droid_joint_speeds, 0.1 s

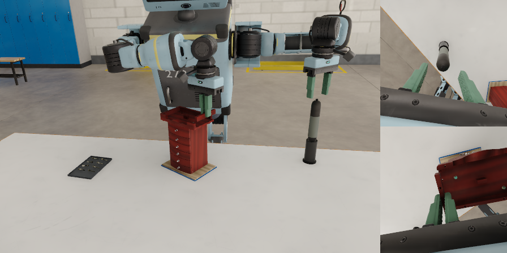R joints 116 -8 -83 78 -91 97 -63, 439 124 226, 0 0 -100, -52 -86 0, 7. L joints 121 101 -79 125 -81 104 -115, 308 486 263, 0 0 -100, 64 -77 0, 62. Torso joints 416. Base. Camera 1378 272 575, -90 -19 -38, -20 98 -4

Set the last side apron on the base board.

[-0.06, 0.04, -0.04, 0.07, -0.04, -0.05, 0.01, 1.00, 0.00, 0.00, 0.00, 0.00, 0.00, 0.00, 0.00, 0.44, 0.000, 0.000, 0.000, 0.00]
